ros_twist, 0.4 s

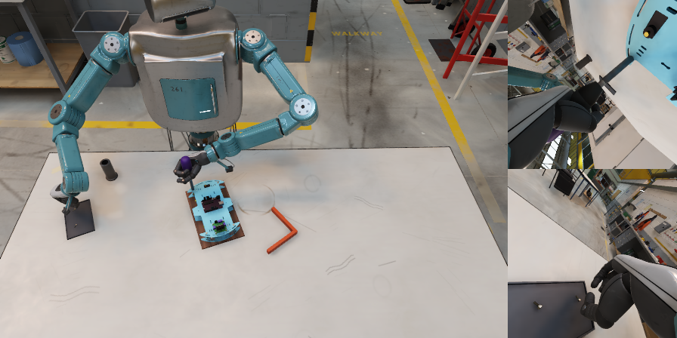R 467 -440 41, -10 -2 -99, -37 -93 6, 4, tips 18 33 106, 18 61 107, 7 44 74. L 466 -25 163, 86 -48 -17, 50 85 14, 0, tips 36 -63 103, 19 -35 71, 5 -34 70. Base. Camera 1229 234 1148, -64 0 -77, 1 100 -1

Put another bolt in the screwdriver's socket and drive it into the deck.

right_twist: {linear: {x: 0.000, y: 0.000, z: 0.000}, angular: {x: 0.00, y: 0.00, z: 0.00}}
right_gripper: {position: 0.004}
right_thumb: {thumb_x: 0.000, thumb_y: 0.000, thumb_z: 0.000}
right_index: {index_x: 0.000, index_y: 0.000, index_z: 0.000}
right_middle: {middle_x: 0.000, middle_y: 0.000, middle_z: 0.000}
left_twist: {linear: {x: 0.000, y: 0.000, z: -0.003}, angular: {x: 0.00, y: 0.00, z: 0.00}}
left_gripper: {position: 0.000}
left_thumb: {thumb_x: 0.000, thumb_y: 0.000, thumb_z: 0.000}
left_index: {index_x: 0.000, index_y: 0.000, index_z: 0.000}
left_middle: {middle_x: 0.000, middle_y: 0.000, middle_z: 0.000}
cmd_vel: {linear: {x: 0.000, y: 0.000}, angular: {z: 0.000}}
